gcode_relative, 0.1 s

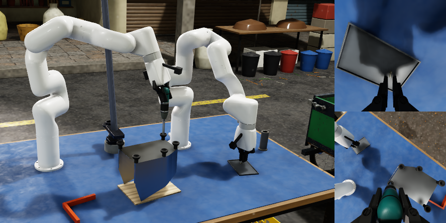R 332 102 377, 29 26 -92, 64 -77 -1, 34. L 354 524 39, 0 0 -100, -96 -29 0, 9. Camera 1766 -600 882, -84 42 -34, 43 90 5

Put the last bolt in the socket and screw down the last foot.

T1 G91 G1 X0.0 Y0.0 Z0.0 A0.0 B0.0 C0.0 S0.2
T2 G91 G1 X0.1 Y0.0 Z-1.2 A0.1 B0.0 C-0.9 S9.7
